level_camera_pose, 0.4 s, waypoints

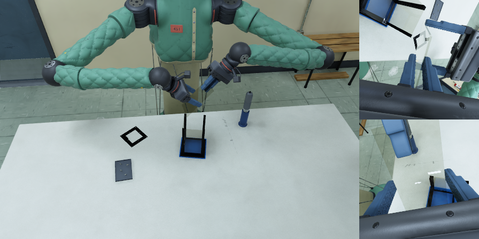R 65 820 933, 72 67 20, 26 0 -97, 85. L 109 785 954, -65 74 -18, -71 -67 -19, 13. Base. Camera 1114, 0 72 70, 100 1 0
R516705483572567520526500403085 L527696489435574482429433481013 B500500500

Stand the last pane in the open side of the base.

R516705484572567519526500403072 L525698488435574482429433481010
